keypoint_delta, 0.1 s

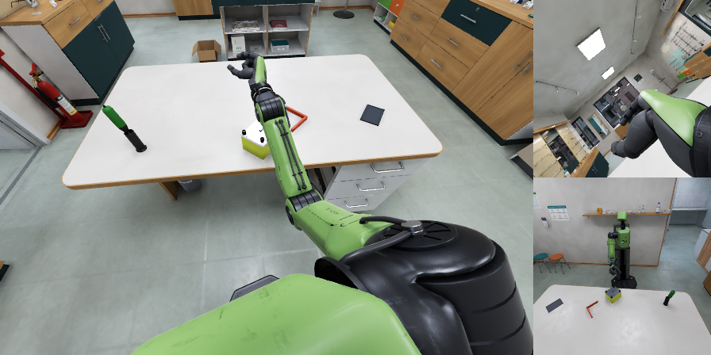R -97 301 642, -82 2 57, 54 -31 79, 20, tips 15 22 124, 15 72 125, 6 43 74, -10 40 66. Base. Head -22 56. Camera 1435, 0 83 56, 100 0 0

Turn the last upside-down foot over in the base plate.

R515549497500497498500501499t500499500i500500500m500500500r500500500 B500500500 E500499
